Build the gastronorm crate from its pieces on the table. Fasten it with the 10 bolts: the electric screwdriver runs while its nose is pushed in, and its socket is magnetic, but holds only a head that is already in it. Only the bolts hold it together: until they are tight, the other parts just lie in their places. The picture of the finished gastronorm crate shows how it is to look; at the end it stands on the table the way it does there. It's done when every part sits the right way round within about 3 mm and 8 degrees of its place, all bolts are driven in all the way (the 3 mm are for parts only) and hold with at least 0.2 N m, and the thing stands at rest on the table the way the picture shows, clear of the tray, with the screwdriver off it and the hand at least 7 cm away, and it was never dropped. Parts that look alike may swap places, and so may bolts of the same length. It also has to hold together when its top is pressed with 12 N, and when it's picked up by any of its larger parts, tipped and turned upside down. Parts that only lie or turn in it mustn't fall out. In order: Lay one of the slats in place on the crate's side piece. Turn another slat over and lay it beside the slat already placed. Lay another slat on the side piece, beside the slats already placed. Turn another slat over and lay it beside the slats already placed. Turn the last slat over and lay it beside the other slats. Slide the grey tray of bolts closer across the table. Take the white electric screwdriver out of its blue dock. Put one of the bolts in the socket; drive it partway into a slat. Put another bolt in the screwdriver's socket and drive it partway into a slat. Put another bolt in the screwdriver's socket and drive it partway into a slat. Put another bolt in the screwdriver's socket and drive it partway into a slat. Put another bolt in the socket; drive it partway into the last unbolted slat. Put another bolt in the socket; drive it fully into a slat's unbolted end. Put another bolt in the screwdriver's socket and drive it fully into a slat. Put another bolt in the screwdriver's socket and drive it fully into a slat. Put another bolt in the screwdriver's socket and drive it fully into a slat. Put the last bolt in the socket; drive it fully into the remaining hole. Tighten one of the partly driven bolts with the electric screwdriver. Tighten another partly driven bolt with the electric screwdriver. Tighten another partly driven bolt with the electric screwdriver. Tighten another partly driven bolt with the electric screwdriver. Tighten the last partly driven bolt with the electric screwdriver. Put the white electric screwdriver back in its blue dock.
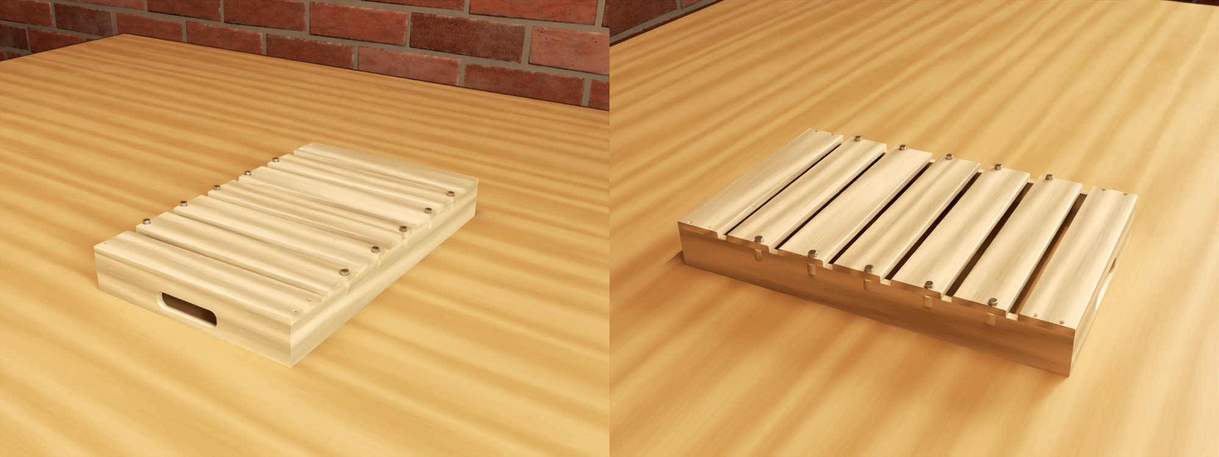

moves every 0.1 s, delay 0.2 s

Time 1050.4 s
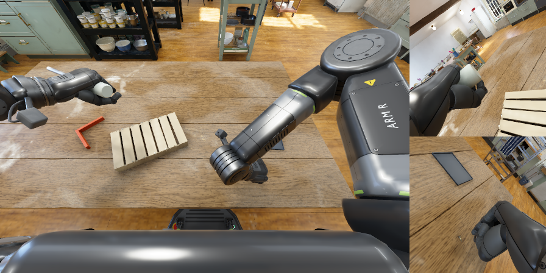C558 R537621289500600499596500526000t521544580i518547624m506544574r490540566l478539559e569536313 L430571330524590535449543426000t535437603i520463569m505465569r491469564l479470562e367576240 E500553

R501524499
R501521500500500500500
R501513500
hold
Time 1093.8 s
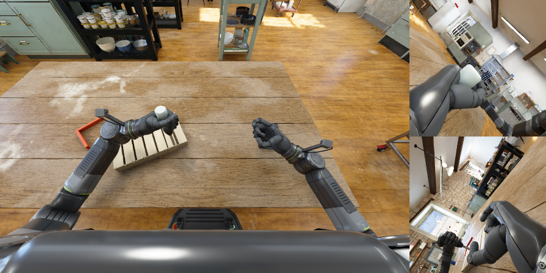C558 R543598317402479495494500600030t516516607i516578607m506544574r490540566l479539559e607610219 L480582312586489449451515414000t535437603i520463569m506465569r491469564l478470562e394611248 E500553

L501500501i501491487
L500500501
L499500500m499489490
L499500498
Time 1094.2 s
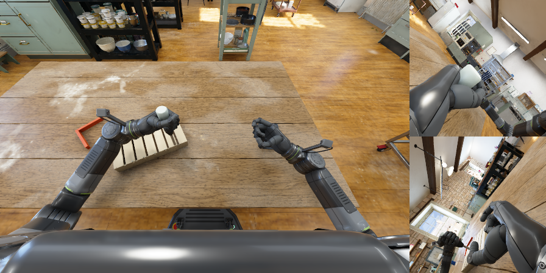C558 R543598317402479495494500600030t516516607i516578607m506544574r490540566l479539559e607610219 L481583312586490449451515414000t535437603i520463569m506465569r491469564l478470562e395611248 E500553

L500500498
L501500499
L501500501
L501499502
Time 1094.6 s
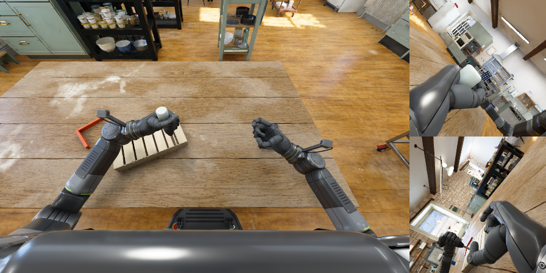C558 R543598317402478495494500600030t516516607i516578607m506544574r490540566l479539559e607610219 L481583312586490449451515414000t535437603i520463569m505465569r491469564l478470562e395612248 E500553

L500499502
L498500501
L498500500
L500500499
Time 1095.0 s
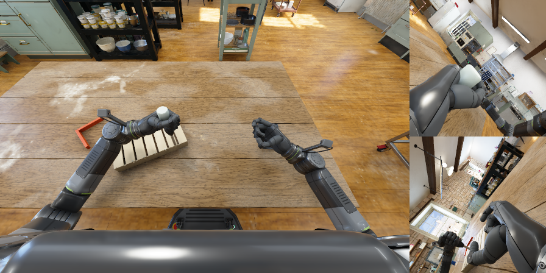C558 R543598317402478495494500600030t516516607i516578607m506544574r490540566l479539559e607610219 L481583312586490450451515414000t535437603i520463569m505465569r491469564l478470562e395611248 E500553

hold
hold
L500500501m500489491
hold
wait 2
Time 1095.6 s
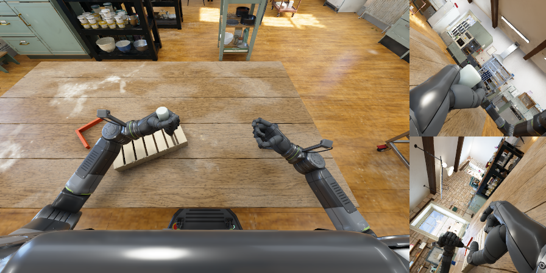C558 R543598317402478495494500600030t516516607i516578607m506544574r490540566l479539559e607610219 L481583312586490449451515414000t535437603i520463569m505465569r491469564l478470562e395611248 E500553

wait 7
L500501500
L501501499
L501502499
L501503500
L501503500
L501503500
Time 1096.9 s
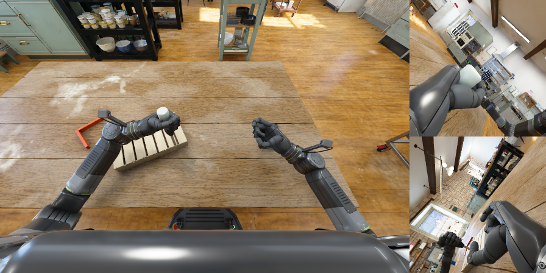C558 R543598317402479495494500600030t516516607i516578607m506544574r490540566l479539559e607610219 L481583312586491449451515414000t535437603i520463569m505465569r491469564l478470562e395612248 E500553

hold
hold
hold
L500502501
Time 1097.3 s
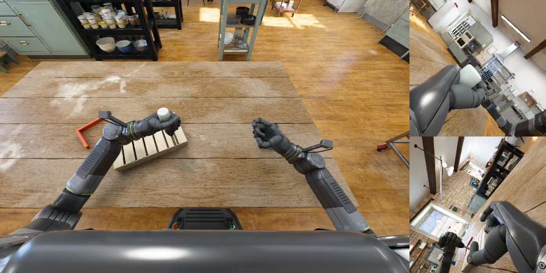C558 R543598317402478495494500600030t516516607i516578607m506544574r490540566l479539559e607610220 L481584312586492449451515414000t535437603i520463569m505465569r491469564l478470562e395612248 E500553

hold
hold
hold
hold
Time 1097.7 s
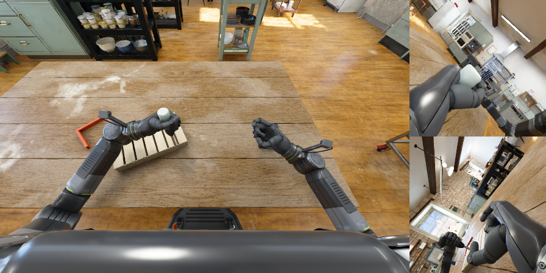C558 R543598317402478495494500600030t516516607i516578607m506544574r490540566l479539559e607610220 L481584312586492449451515414000t535437603i520463569m505465569r491469564l478470562e395612248 E500553

hold
hold
hold
hold
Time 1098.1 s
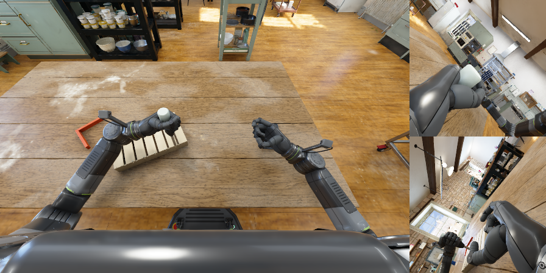C558 R543598317402478495494500600030t516516607i516578607m506544574r490540566l479539559e607610220 L481584312586491449451515414000t535437603i520463569m505465569r491469564l478470562e395612248 E500553

Lm500488491
hold
hold
hold
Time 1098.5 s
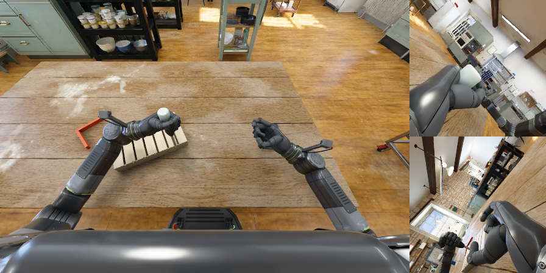C558 R543598317402478495494500600030t516516607i516578607m506544574r490540566l479539559e607610220 L481584312586491449451515414000t535437603i520463569m506465569r491469564l478470562e395612248 E500553

hold
Ll500489484
hold
hold
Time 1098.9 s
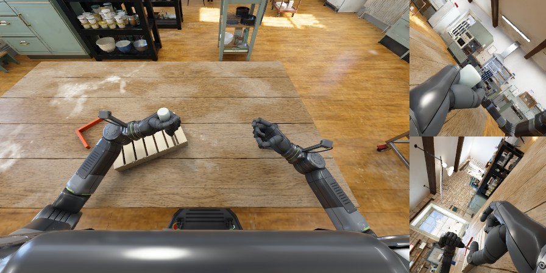C558 R543598317402478495494500600030t516516607i516578607m506544574r490540566l479539559e607610220 L481584312586491449451515414000t535437603i520463569m506465569r491469564l479470562e395612248 E500553

hold
Lm500489491
hold
Ll499489485
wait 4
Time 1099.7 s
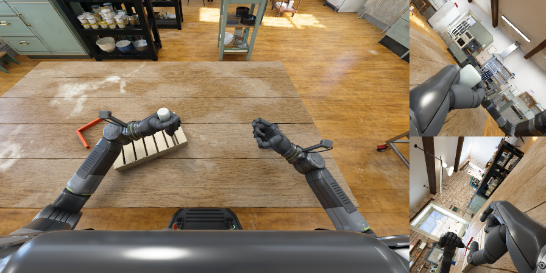C558 R543598317402478495494500600030t516516607i516578607m506544574r490540566l479539559e607610220 L481584312586491449451515414000t535437603i520463569m505465569r491469564l478470562e395612248 E500553

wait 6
Lm499489490
hold
L500502501
hold
L500502500
hold
L500503500
hold
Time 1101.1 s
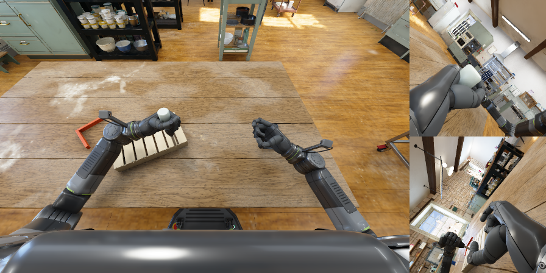C558 R543598317402478495494500600030t516516607i516578607m506544574r490540566l479539559e607610220 L481584312586491449451515414000t535437603i520463569m505465569r491469564l478470562e395612248 E500553

hold
Lm500488491
L500503501
hold
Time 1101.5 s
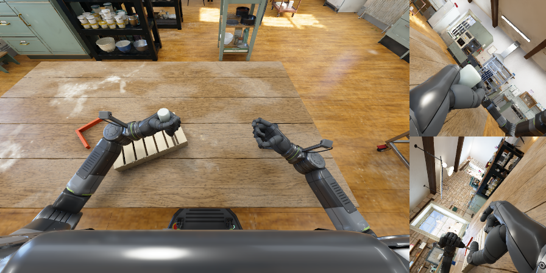C558 R543598317402478495494500600030t516516607i516578607m506544574r490540566l479539559e607610220 L481584312586492449451515414000t535437603i520463569m505465569r491469564l478470562e395612248 E500553

hold
hold
hold
Ll500489485
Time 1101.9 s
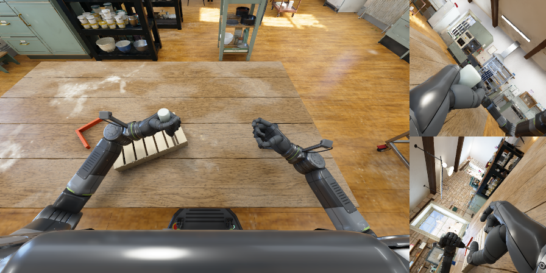C558 R543598317402478495494500600030t516516607i516578607m506544574r490540566l479539559e607610220 L481585312586492449451515414000t535437603i520463569m506465569r491469564l478470562e395612248 E500553

hold
L500503501
hold
hold
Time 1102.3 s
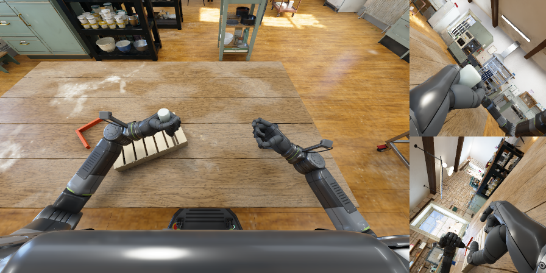C558 R543598317402478495494500600030t516516607i516578607m506544574r490540566l479539559e607610220 L481585312586492449451515414000t535437603i520463569m506465569r491469564l479470562e395612248 E500553

hold
hold
hold
L500502500
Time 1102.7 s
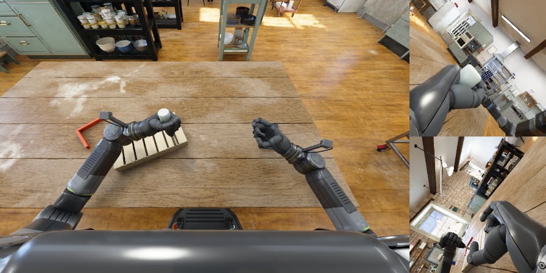C558 R543598317402478495494500600030t516516607i516578607m506544574r490540566l479539559e607610220 L481585312586492449451515414000t535437603i520463569m506465569r491469564l479470562e395612248 E500553

hold
hold
hold
hold
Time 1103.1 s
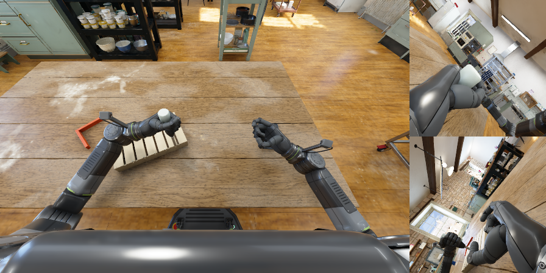C558 R543598317402478495494500600030t516516607i516578607m506544574r490540566l479539559e607610220 L481585312586492449451515414000t535437603i520463569m506465569r491469564l479470562e395612248 E500553

hold
Ll499489485
Lm499489490
hold
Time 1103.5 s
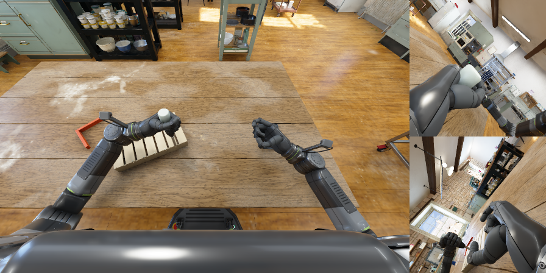C558 R543598317402478495494500600030t516516607i516578607m506544574r490540566l479539559e607610220 L481585312586492450451515414000t535437603i520463569m506465569r491469564l479470562e395612248 E500553

hold
Li501491486
Lm500489490
hold
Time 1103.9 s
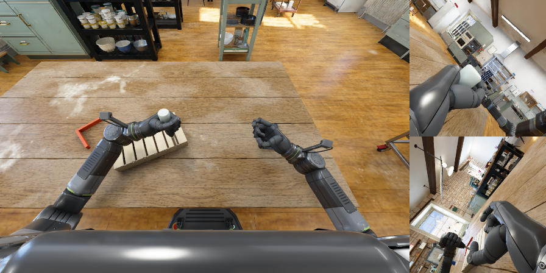C558 R543598317402478495494500600030t516516607i516578607m506544574r490540566l479539559e607610220 L481585312586492449451515414000t535437603i520463569m505465569r491469564l478470562e395612248 E500553

hold
hold
hold
hold
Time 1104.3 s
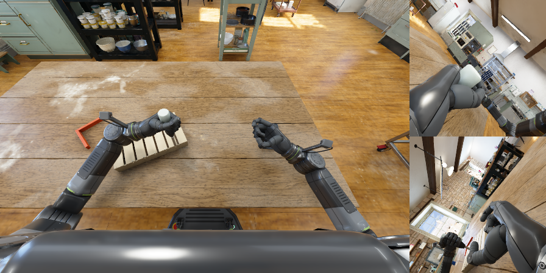C558 R543598317402478495494500600030t516516607i516578607m506544574r490540566l479539559e607610220 L481585312586492449451515414000t535437603i520463569m505465569r491469564l478470562e395612248 E500553

hold
hold
hold
hold
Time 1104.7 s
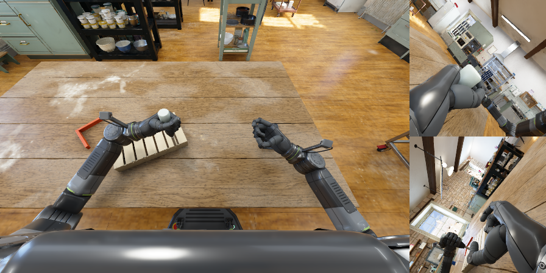C558 R543598317402478495494500600030t516516607i516578607m506544574r490540566l479539559e607610220 L481585312586492449451515414000t535437603i520463569m505465569r491469564l478470562e395612248 E500553

hold
L500502501
hold
L500501503498500499500
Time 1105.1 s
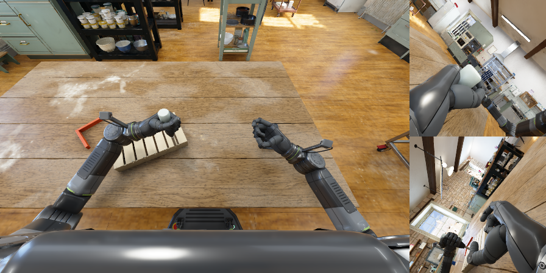C558 R543598317402478495494500600030t516516607i516578607m506544574r490540566l479539559e607610220 L481585312586492449451515414000t535437603i520463569m505465569r491469564l478470562e395612248 E500553

L499500504497500499500
L499499505496500499500
L499499506496500499500
L499499510494500499500
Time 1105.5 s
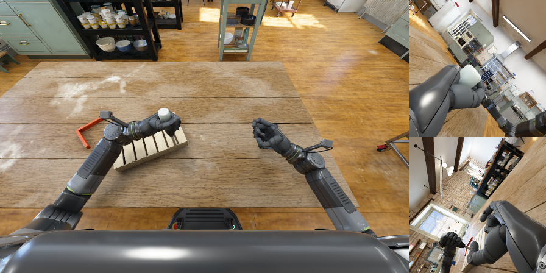C558 R543598317402478495494500600030t516516607i516578607m506544574r490540566l479539559e607610220 L481585313586491450451514414000t535437603i520463569m505465569r491469564l478470562e395612249 E500553

L498499514491500499500m500489491
L499499520487500499500
L499501525484500499500e498493517
L499503529482500500500
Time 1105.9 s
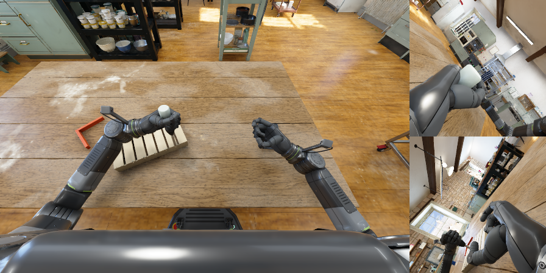C558 R543598317402478495494500600030t516516607i516578607m506544574r490540566l479539559e607610220 L481584317586485451451506413000t535437603i520463569m506465569r491469564l478470562e395611252 E500553

L499504530481500500500
L499505529481500500500
L499504525484499500500
L499502519488499500500
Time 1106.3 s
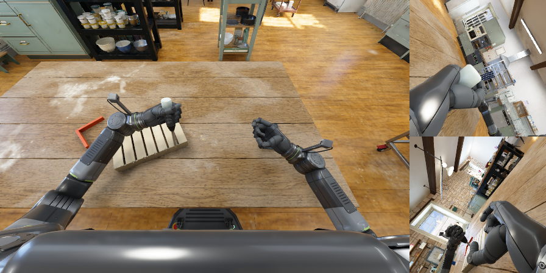C558 R543598317402478495494500600030t516516607i516578607m506544574r490540566l479539559e607610220 L481584328586474456451485414000t535437603i520463569m506465569r491469564l478470562e394607260 E500553

L499497514492500500500
L499493509496500500500
L500491505
L500494502
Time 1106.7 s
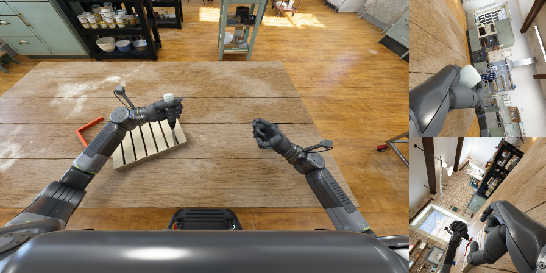C558 R542602316403478494494500600030t516516607i516578607m506544574r490540566l479539559e606614218 L479588334586467461451472417000t535437603i520463569m506465569r491469564l478470562e394609262 E500553

hold
L500498500
hold
hold
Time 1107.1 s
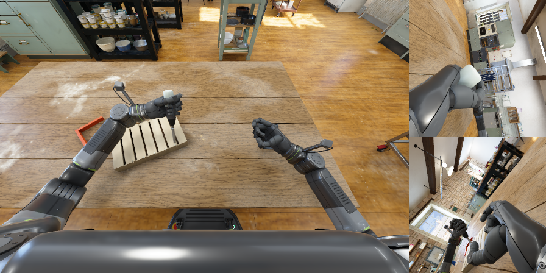C558 R542602316403479494494500600030t516516607i516578607m506544574r490540566l479539559e606614218 L479586335586467461452471417000t535437603i520463569m506465569r491469564l478470562e394609262 E500553

hold
hold
hold
hold
hold
hold
hold
hold
hold
hold
hold
hold
Lr498488489
hold
Lm499489491l500489484
hold
hold
hold
Lr499488490
hold
hold
Ll499489485
hold
hold
hold
hold
Lm500489491
hold
hold
hold
hold
Ll500489485
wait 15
L499498500i500491487
L497496501501499502500
L493493503502498503500
L489490506505497505500l499489485
L486487509507497507500
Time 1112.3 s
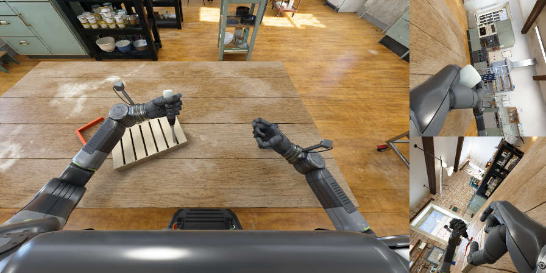C558 R542602316403478494494500600030t516516607i516578607m506544574r490540566l479539559e606614218 L479585335587468462453471417000t535437603i520463569m505465569r491469564l479470562e393608263 E500553

L483485511509496508500
L481486512510496508500
L481488513511496507500m500489490
L482490514513498506500i501491487
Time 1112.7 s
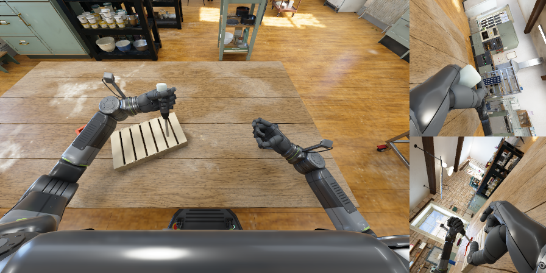C558 R542602316403478494494500600030t516516607i516578607m506544574r490540566l479539559e606614218 L473581339591479464459476412000t535437603i520463569m505465569r491469564l478470562e389603265 E500553

L482493515514500503500
L482498515515503500500r499487491
L481502516515505497500
L483505514513507494500
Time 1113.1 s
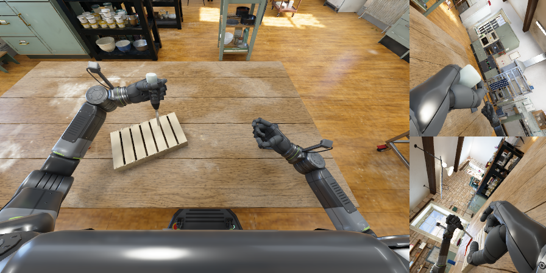C558 R542602316403479494494500600030t516516607i516578607m506544574r490540566l479539559e606614218 L465578345592491463462491408000t535437603i520463569m506465568r491469564l478470562e391602269 E500553

L485506511510507493500
L488506508508506494500
L492506504505504496500m500489491
L496506502503503498500
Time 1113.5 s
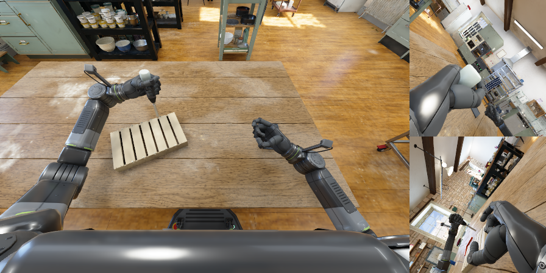C558 R542602316403479494494500600030t516516607i516578607m506544574r490540566l479539559e606614218 L458581350588490453454509412000t535437603i520463569m506465568r491468565l478470562e399604276 E500553

L498505500r498488490
L499502499l500489485
L500501498
L501500498
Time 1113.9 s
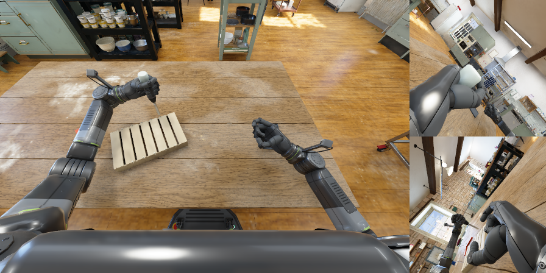C558 R542602316403479494494500600030t516516607i516578607m506544574r490540566l479539559e606614218 L456584351586489450452514414000t535437603i520463569m506465569r491468565l478470562e401604277 E500553

hold
hold
hold
hold
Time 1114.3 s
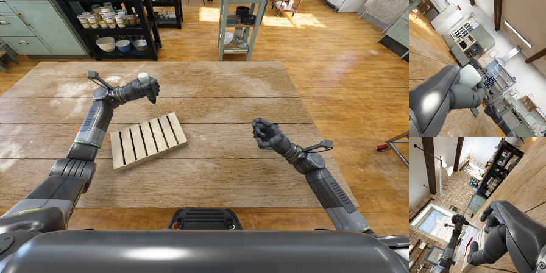C558 R542602316403479494494500600030t516516607i516578607m506544574r490540566l479539559e606614218 L456584351586489450451514414000t535437603i520463569m506465569r491469564l479470562e401604277 E500553

hold
hold
Lr499488489
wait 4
L500500500l499489486
L500501500i501491487
L501502500
L501503499
hold
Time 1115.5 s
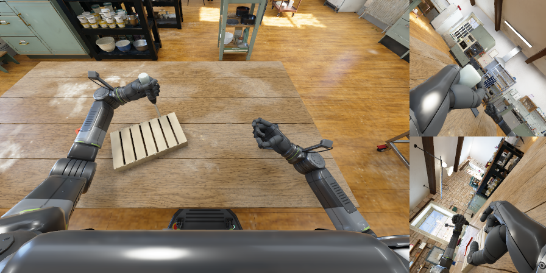C558 R542602316403479494494500600030t516516607i516578607m506544574r490540566l479539559e606614218 L456585351586489450452514414000t535437603i520463569m506465569r491469564l478470562e401604277 E500553

L500501499
hold
hold
L500499500m499489491
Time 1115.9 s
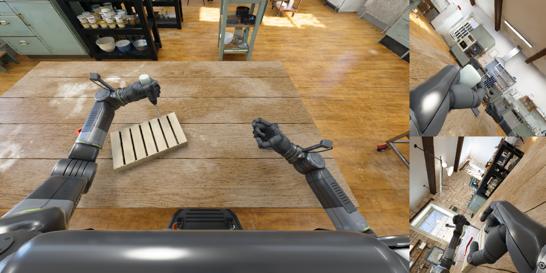C558 R542602316403479494494500600030t516516607i516578607m506544574r490540566l479539559e606614218 L456586351586489450451514414000t535437603i520463569m506465569r491469564l478470562e401604277 E500553

Lr498488490e497498500
hold
Ll500489485
L500498499r499488490
hold
